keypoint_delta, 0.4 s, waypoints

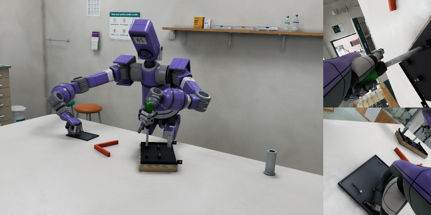R -441 566 1636, 0 100 0, 96 0 -28, 0, tips 18 41 106, 19 54 107, 6 45 63, -10 43 56. L -16 402 1359, 50 34 -80, 86 -9 50, 0, tips 66 -95 79, 21 -31 72, 5 -28 60, -10 -25 55. Base. Camera 1324, 1 23 97, 100 -4 0

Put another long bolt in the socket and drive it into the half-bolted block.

R499491499495500502504500500t500501499i500499500m500499503r500499503 L500501500499501500499501500t499500501i501500494m500496498r499496496 B500500500
